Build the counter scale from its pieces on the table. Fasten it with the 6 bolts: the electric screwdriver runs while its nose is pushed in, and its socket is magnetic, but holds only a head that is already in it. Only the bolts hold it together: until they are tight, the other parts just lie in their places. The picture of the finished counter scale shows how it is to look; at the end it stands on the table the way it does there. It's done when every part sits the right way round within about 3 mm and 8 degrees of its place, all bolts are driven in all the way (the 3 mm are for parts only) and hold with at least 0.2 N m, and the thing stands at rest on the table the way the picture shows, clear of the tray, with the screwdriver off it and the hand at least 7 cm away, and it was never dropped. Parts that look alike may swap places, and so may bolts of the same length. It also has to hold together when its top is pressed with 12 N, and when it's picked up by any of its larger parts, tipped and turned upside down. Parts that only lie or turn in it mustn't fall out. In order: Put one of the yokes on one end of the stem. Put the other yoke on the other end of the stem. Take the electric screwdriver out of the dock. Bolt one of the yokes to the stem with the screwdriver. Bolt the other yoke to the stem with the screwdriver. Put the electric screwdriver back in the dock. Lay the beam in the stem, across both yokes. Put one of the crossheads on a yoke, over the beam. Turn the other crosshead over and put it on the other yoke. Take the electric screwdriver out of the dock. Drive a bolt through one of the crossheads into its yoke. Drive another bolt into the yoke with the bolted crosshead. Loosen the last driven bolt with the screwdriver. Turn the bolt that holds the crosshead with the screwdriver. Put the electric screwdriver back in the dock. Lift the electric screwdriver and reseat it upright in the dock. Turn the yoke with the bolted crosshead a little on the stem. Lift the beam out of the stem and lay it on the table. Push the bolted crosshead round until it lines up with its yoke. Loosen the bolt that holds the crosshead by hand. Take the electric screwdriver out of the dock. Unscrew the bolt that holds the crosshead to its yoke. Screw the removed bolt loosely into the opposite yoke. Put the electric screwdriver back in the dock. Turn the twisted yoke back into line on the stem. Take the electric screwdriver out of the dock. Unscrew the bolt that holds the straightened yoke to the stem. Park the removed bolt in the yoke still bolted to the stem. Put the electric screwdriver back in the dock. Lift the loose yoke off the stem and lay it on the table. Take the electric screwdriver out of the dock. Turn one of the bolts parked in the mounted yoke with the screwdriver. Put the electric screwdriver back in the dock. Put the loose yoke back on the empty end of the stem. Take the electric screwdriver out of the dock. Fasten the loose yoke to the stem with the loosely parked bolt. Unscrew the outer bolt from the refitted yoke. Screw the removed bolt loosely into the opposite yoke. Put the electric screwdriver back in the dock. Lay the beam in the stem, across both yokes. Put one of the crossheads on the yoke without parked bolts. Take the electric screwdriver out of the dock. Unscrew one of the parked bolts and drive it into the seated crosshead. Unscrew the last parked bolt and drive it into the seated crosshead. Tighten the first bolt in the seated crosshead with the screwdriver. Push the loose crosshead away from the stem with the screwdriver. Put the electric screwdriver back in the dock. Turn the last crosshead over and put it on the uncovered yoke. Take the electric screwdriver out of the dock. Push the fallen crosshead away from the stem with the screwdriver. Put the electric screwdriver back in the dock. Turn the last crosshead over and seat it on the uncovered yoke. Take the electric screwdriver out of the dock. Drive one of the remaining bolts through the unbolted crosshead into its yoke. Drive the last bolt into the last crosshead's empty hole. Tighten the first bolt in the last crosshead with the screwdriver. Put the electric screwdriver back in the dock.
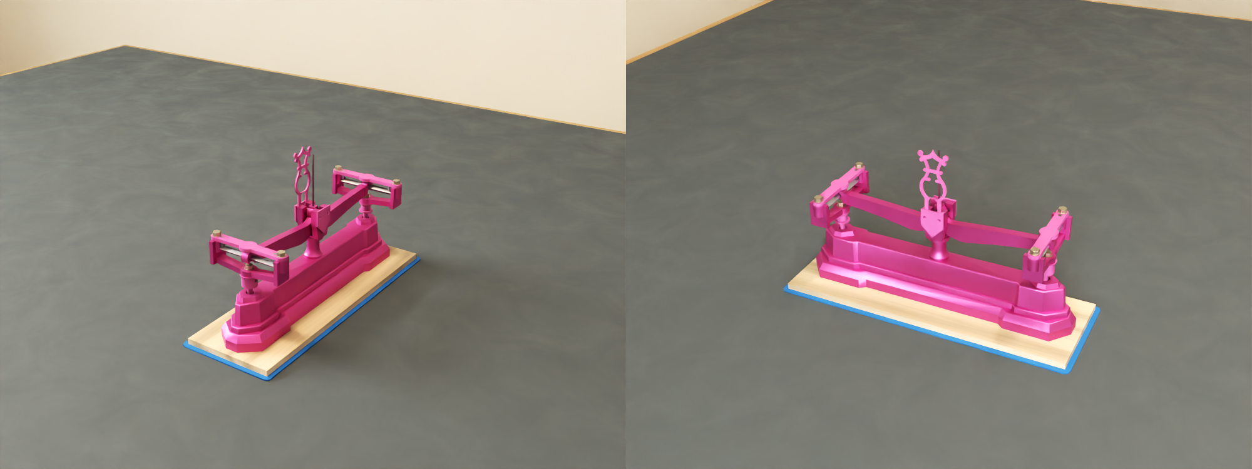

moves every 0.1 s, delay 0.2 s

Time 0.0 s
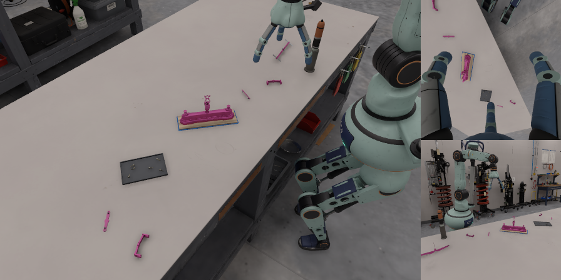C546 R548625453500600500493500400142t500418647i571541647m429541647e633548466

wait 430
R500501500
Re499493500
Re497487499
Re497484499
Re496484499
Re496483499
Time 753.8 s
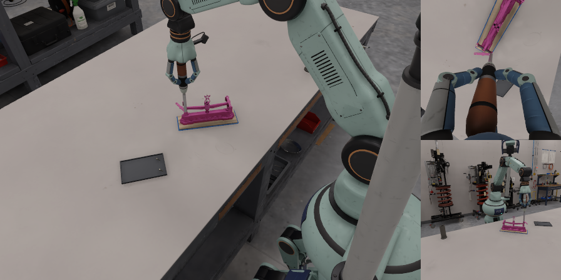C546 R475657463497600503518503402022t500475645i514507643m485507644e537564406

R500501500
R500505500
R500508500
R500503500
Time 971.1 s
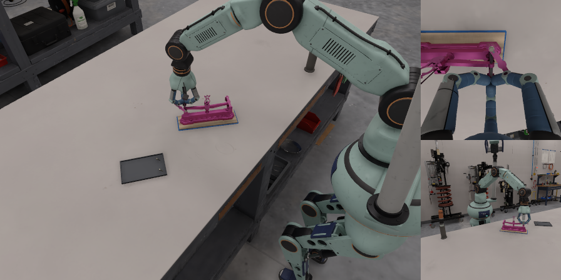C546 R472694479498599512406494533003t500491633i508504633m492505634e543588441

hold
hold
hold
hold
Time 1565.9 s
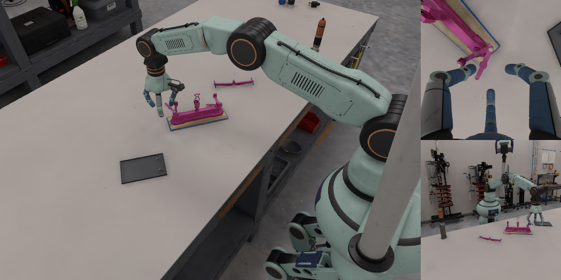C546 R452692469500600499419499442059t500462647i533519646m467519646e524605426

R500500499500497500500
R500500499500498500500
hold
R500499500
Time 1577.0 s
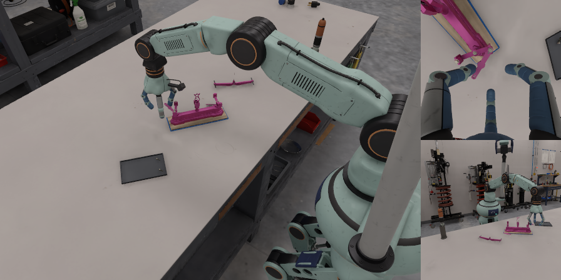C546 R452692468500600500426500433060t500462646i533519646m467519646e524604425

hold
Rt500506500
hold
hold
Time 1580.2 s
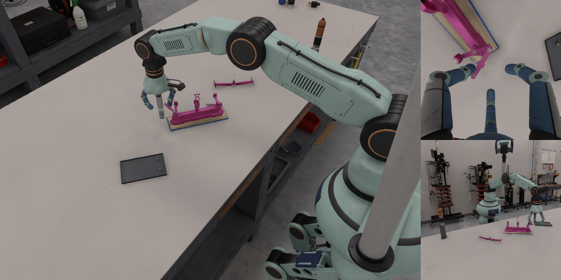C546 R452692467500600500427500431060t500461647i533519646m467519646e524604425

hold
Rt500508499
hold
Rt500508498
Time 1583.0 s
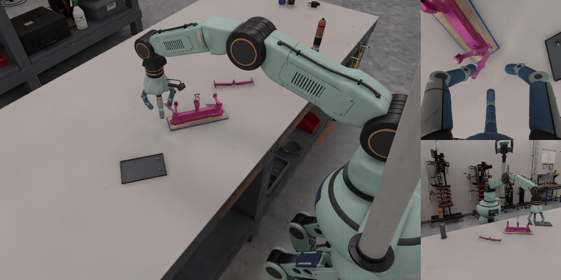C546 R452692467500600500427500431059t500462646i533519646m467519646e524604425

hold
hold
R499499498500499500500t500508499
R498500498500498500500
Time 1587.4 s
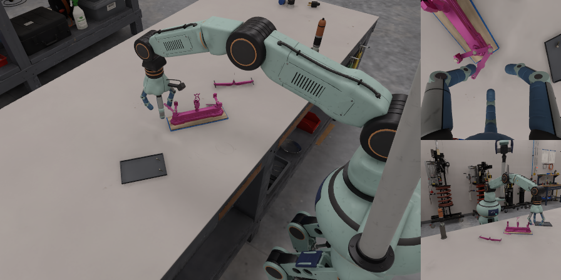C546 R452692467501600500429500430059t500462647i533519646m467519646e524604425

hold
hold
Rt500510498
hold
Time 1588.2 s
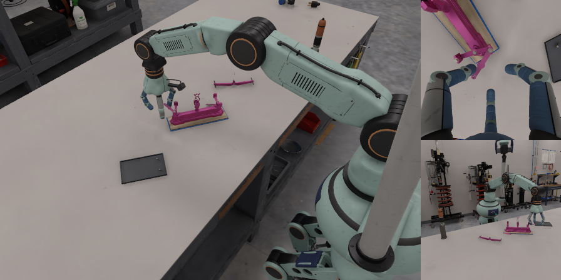C546 R452692467501600500429500430059t500462647i533519646m467519646e524604425

hold
hold
hold
hold
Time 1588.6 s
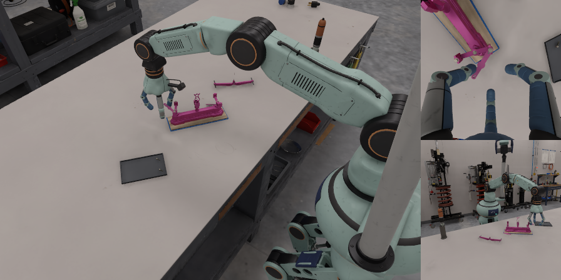C546 R452692467501600500429501430059t500462647i533519646m467519646e524604425

Rt500509497
hold
hold
R498500498500499501500
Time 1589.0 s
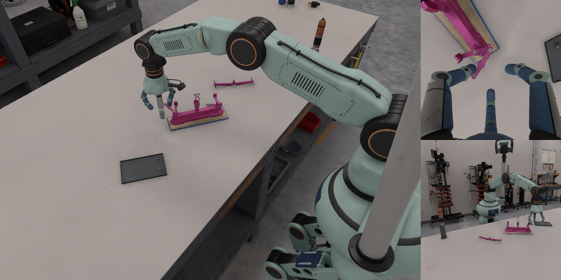C546 R452692467501600500429501430059t500462647i533519646m467519646e524604425

R498500497
R498500497499499500500
hold
R498500497500499500500
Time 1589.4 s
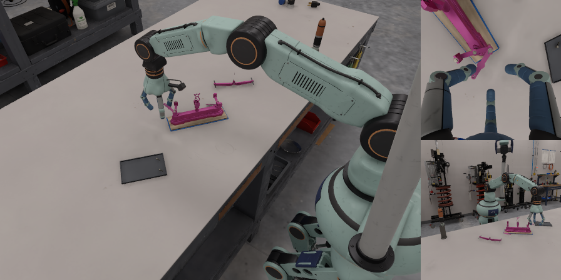C546 R452692467500600500430500429060t500462647i533519646m467519646e524604425

hold
hold
hold
hold
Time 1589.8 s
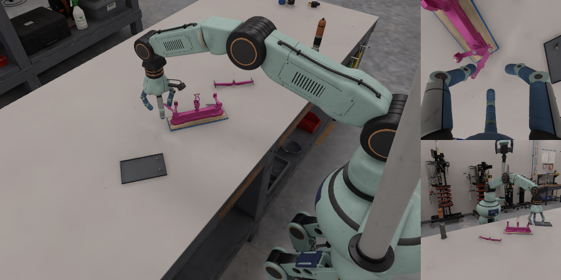C546 R452692467500600500430500428060t500461647i533519646m467519646e524604425

hold
hold
hold
Rt500511497
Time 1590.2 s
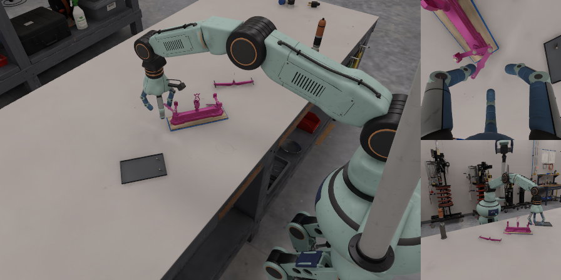C546 R452692467500600500430500428060t500461647i533519646m467519646e524604425

hold
hold
hold
Rt500510498
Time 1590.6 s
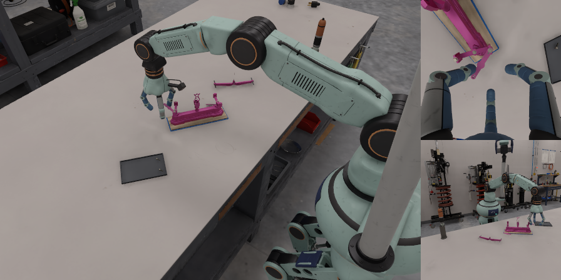C546 R452692467500600500430500428060t500462646i533519646m467519646e524604425

hold
hold
hold
Rt500506498
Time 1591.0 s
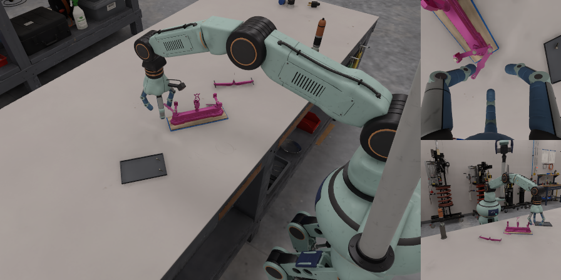C546 R452692466500600500430500428058t500464646i533519646m467519646e524604424

Rt500506499
Rt500505499
hold
Rt500504499
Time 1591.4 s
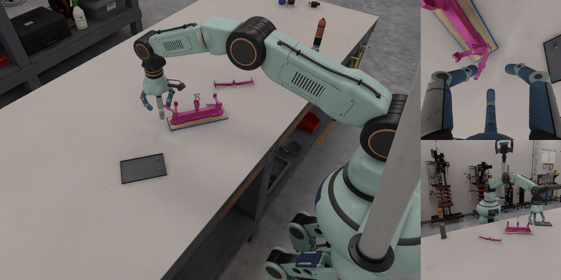C546 R452692466500600500430500428058t500465646i533519646m467519646e524604424

hold
Rt500503499
hold
hold
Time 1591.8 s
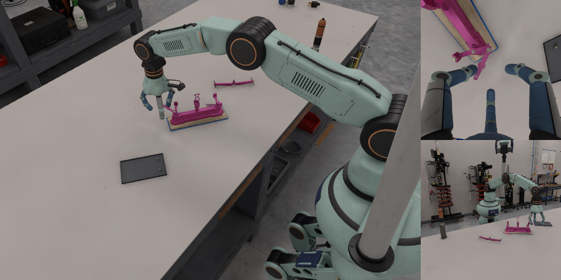C546 R452692466500600500430500428058t500464646i533519646m467519646e524604424

Rt500503499
hold
Rt500502500
hold
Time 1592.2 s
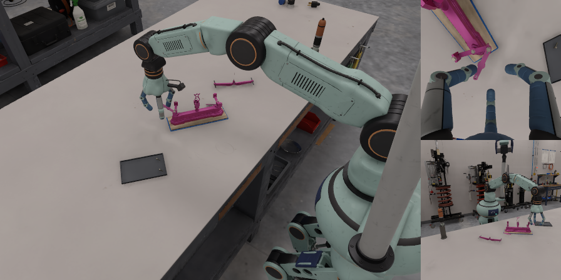C546 R451692466500600500430500428058t500463646i533519646m467519646e523604424

hold
hold
R499500499500499500500
hold
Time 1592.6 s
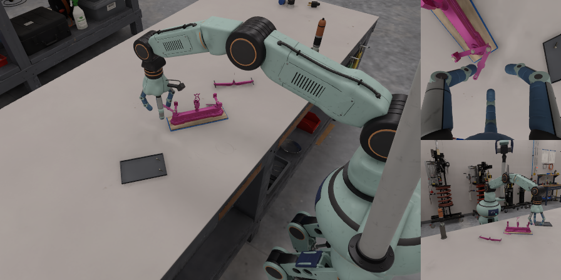C546 R451692466500600500430500428059t500463647i533519646m467519646e523604424

R499501499500499500500t500502499
hold
R500500499500499500500
Rt500502500
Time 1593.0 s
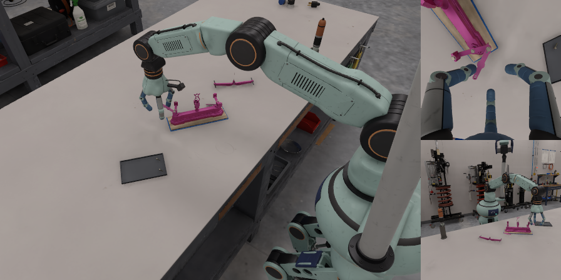C546 R451692466500600500432500427059t500462646i533519646m467519646e523604424

R499500499
hold
hold
hold
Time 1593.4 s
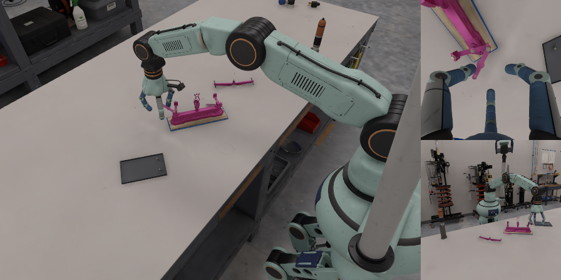C546 R451692466500600500432500427060t500461647i533519646m467519646e523604424

Rt500504499
hold
hold
hold
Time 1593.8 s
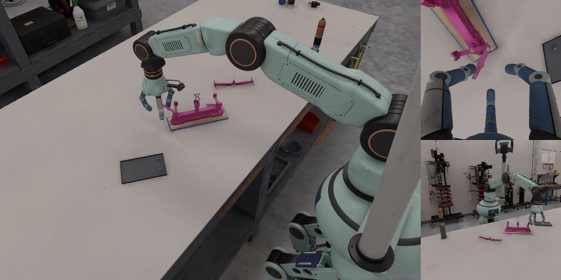C546 R451692466500600500432500427060t500462647i533519646m467519646e523604424

hold
Rt500504500
hold
hold
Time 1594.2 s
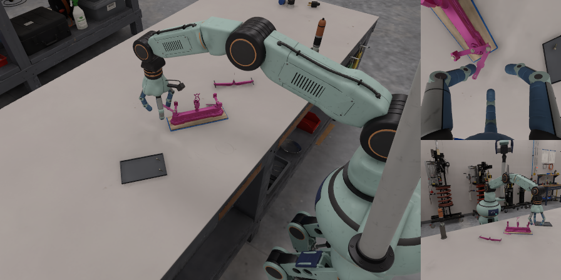C546 R451692466500600500432500427060t500462647i533519646m467519646e523604424

hold
hold
Rt500504499
hold
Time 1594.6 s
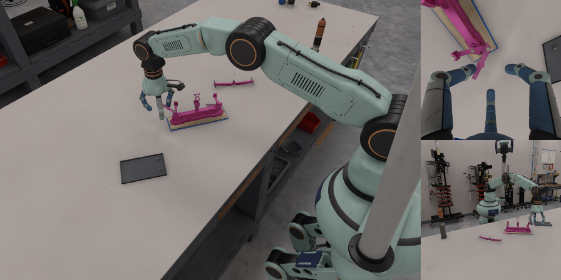C546 R451692466500600500432500427060t500462647i533519646m467519646e523604424

hold
hold
hold
hold
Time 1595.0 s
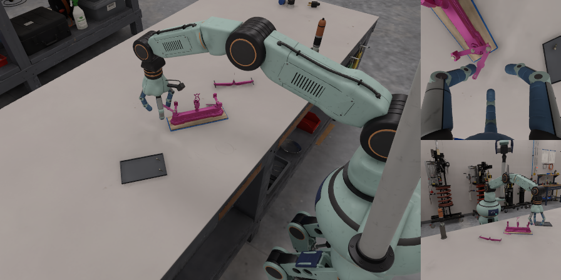C546 R451692466500600500432500427059t500462647i533519646m467519646e523604424

hold
hold
hold
hold
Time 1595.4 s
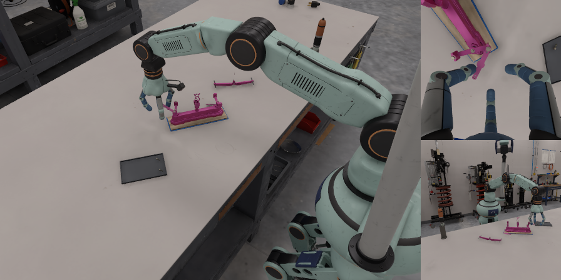C546 R451692466500600500432500427059t500462647i533519646m467519646e523604424

hold
hold
hold
hold
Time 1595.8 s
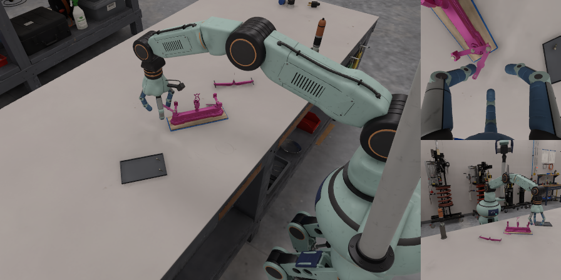C546 R451692466500600500432500427059t500462647i533519646m467519646e523604424

hold
Rt500503498
hold
hold
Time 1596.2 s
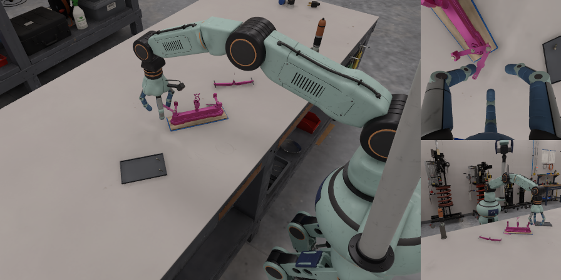C546 R451692466500600500432500427059t500462647i533519646m467519646e523604424

hold
Rt500504500
hold
hold
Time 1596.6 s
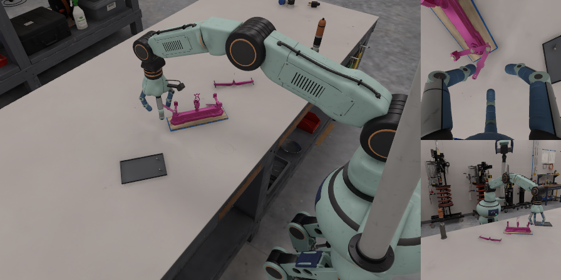C546 R451692466500600500432500427060t500461646i533519646m467519646e523604424

hold
hold
R500500499500499500500t500504500
hold
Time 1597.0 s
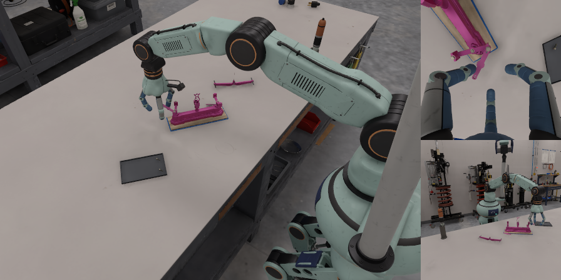C546 R451692466500600500432500427060t500462646i533519646m467519646e523604424

R499500498500499500500
hold
hold
Rt500505499
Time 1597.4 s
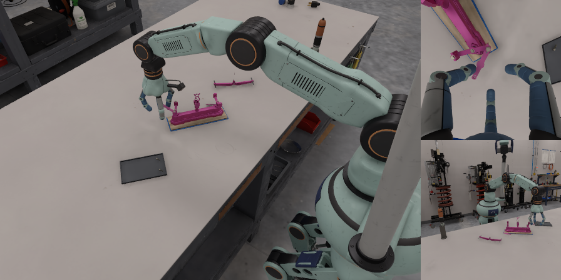C546 R451692465500600500433500426060t500461647i533519646m467519646e523603424

hold
hold
hold
hold
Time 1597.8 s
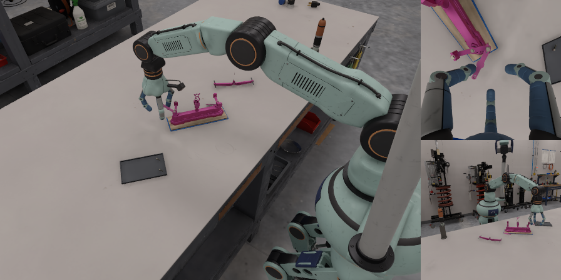C546 R451692465500600500433500426060t500461647i533519646m467519646e523603424

hold
hold
hold
Rt500505498
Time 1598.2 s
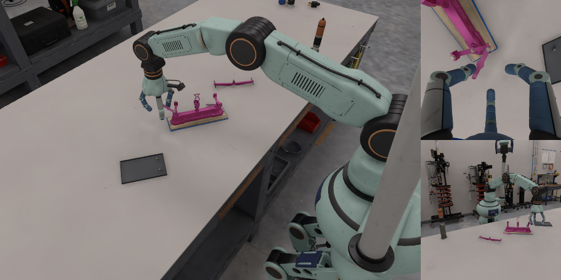C546 R451692465500600500433500426060t500461647i533519646m467519646e523603424

hold
hold
Rt500506499
hold
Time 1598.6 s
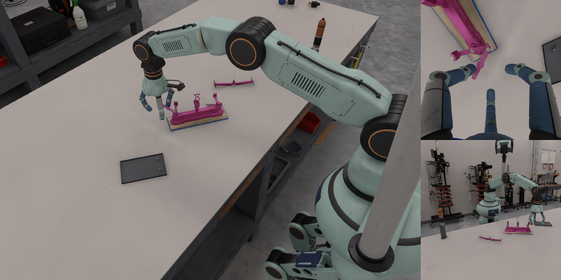C546 R451692465500600500433500426060t500461646i533519646m467519646e523604424

hold
hold
hold
hold
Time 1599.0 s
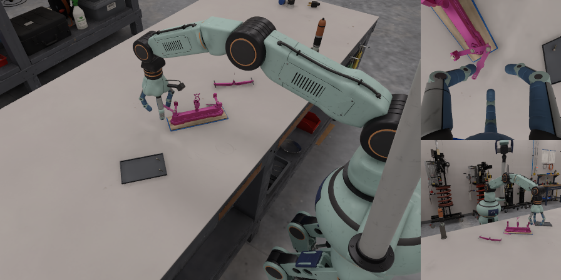C546 R451692465500600500433500426060t500462646i533519646m467519646e523604424

hold
hold
hold
hold
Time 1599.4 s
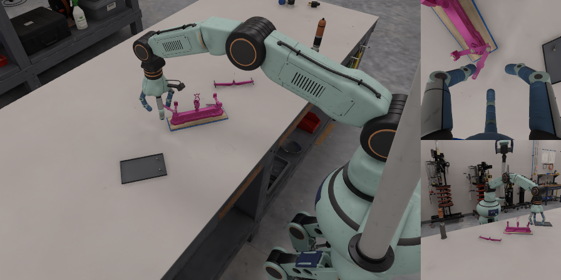C546 R451692465500600500433500426060t500462646i533519646m467519646e523604424

hold
hold
hold
hold
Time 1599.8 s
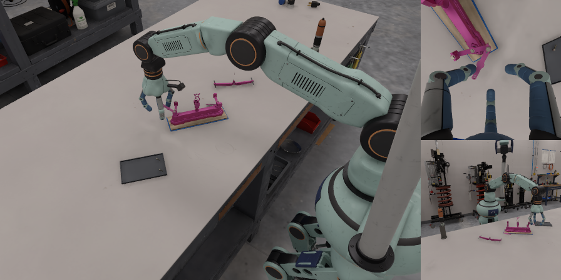C546 R451692465500600500433500426060t500462646i533519646m467519646e523604424

hold
Rt500506500
hold
hold
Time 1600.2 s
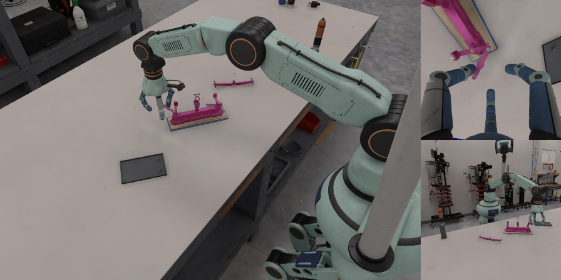C546 R451692465500600500433500426060t500462647i533519646m467519646e523604424

hold
hold
hold
hold
